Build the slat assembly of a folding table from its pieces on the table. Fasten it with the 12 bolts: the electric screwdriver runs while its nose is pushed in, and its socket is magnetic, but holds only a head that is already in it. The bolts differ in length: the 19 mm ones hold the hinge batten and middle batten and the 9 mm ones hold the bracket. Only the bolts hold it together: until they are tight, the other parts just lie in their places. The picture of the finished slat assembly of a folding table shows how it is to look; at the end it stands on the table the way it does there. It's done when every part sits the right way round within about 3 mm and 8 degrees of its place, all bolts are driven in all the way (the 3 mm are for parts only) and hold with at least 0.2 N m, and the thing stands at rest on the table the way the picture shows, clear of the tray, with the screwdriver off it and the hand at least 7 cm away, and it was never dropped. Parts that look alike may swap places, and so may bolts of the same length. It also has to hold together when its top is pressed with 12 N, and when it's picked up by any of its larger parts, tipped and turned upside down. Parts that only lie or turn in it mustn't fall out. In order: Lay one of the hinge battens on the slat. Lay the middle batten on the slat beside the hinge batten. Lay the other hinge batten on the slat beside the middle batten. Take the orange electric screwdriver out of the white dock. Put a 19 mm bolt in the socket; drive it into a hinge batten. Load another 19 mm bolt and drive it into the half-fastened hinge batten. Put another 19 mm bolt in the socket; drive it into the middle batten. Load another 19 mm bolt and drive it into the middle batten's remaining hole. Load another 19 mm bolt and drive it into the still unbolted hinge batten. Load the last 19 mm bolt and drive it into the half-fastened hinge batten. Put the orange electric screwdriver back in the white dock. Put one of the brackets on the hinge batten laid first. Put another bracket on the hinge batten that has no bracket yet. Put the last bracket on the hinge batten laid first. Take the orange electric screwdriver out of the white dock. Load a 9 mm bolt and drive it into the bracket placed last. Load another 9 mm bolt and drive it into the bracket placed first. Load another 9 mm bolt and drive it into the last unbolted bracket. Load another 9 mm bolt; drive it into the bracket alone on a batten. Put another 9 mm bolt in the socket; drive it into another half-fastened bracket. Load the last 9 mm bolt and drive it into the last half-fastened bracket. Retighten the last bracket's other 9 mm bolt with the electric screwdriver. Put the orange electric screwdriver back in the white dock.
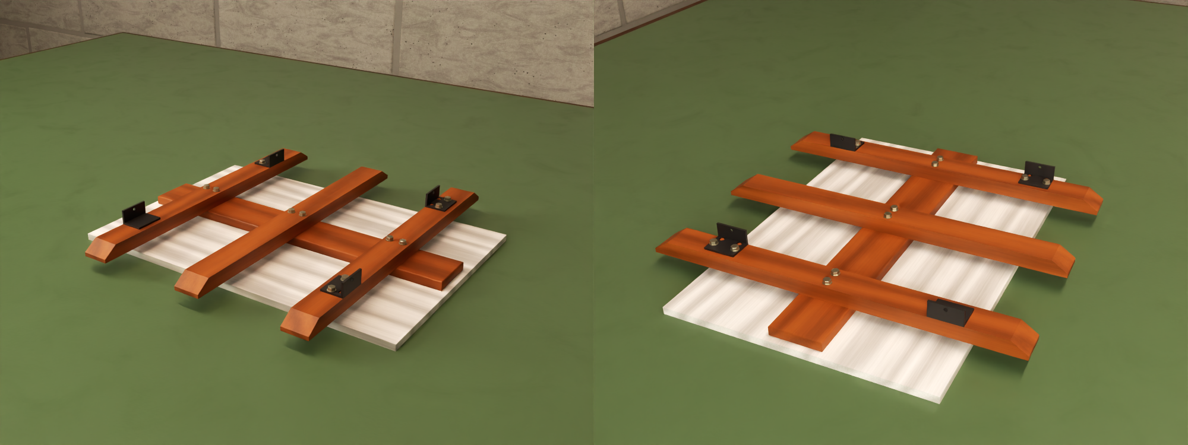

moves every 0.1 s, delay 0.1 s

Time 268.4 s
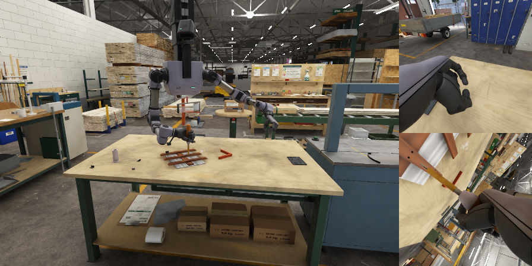C515 R492604614588517456541517589000t536562604i521536569m505535570r490531565l475529563e408584683 L625598639459587471446503584002t516466608i522441610m505456574r489460566l473462559e590544744

L547490522508495490500
L546490522509494491500
L547490522509494491500
L545489521508495491500
Rl498510487 L545488522508495490500
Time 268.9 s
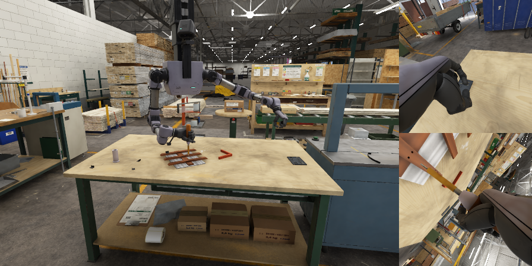C515 R492604614588517456541517589000t536562604i521536569m505535570r490531565l475529563e408584683 L649594651476595481438500579002t516466608i522441610m505456574r489460566l473462559e596534744

L546487523509494490500
L547487523509494490500
L547489522508495491500
L546493521508495491500
L537505516507496493500
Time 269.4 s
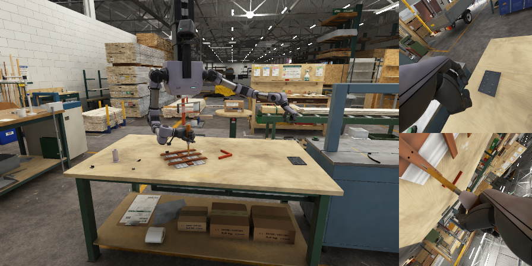C515 R492604614588517456541517589000t536562604i521536569m505535570r490531565l475529563e408584683 L676587665494600495431500572002t516466608i522441610m505456574r489460566l473462559e598535734

L520521507504498496500
L506526500502499498500
L500516498
hold
hold
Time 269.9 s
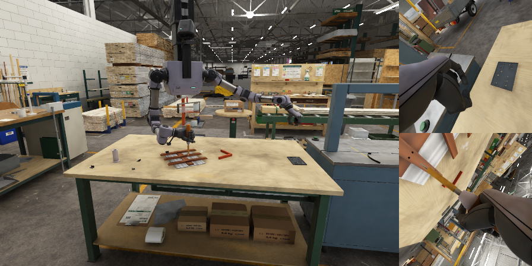C515 R492604614588517456541517589000t536562604i521536569m505535570r490531565l475529563e408584683 L684594668499600500428499570002t516466608i522441610m505456574r489460566l473462559e597540726

hold
hold
hold
hold
hold
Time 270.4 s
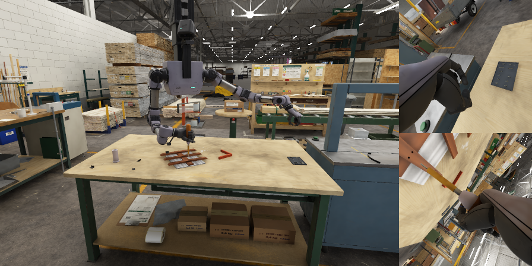C515 R492604614588517456541517589000t536562604i521536569m505535570r490531565l475529563e408584683 L684594668500600500428500570002t516466608i522441610m505456574r489460566l473462559e596540726

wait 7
R500501499
R500506498
R500511497
R501514497
R501512498
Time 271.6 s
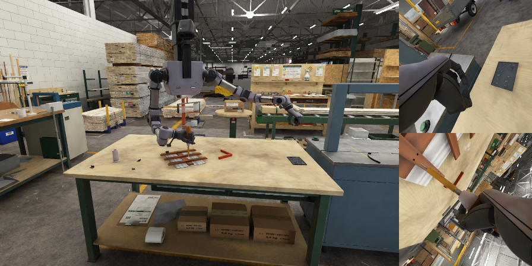C515 R492607613588517456541517589000t536562604i521536569m505535570r490531565l475529563e409584683 L684594668500600500428500570002t516466608i522441610m505456574r489460566l473462559e596540726

hold
R500502500
hold
hold
Ri501507486
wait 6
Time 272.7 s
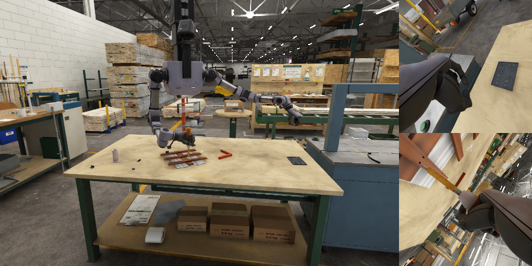C515 R492610613588517456541517589000t536562604i521536569m505535570r490531565l475529563e409584682 L684594668500600500428500570002t516466608i522441610m505456574r489460566l473462559e596540726

Rl498510486
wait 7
R500501500
R500502500
R500503500
R500502500
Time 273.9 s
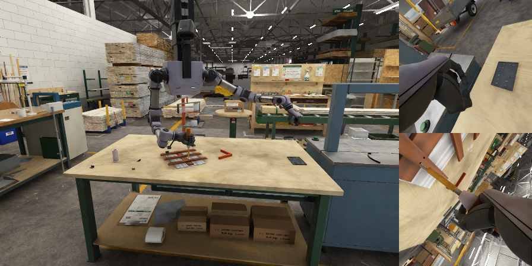C515 R492611613588517456541517589000t536562604i521536569m505535570r490531565l475529563e409584682 L684594668500600500428500570002t516466608i522441610m505456574r489460566l473462559e596540726

R500502500
R500503500
R500499500
hold
hold
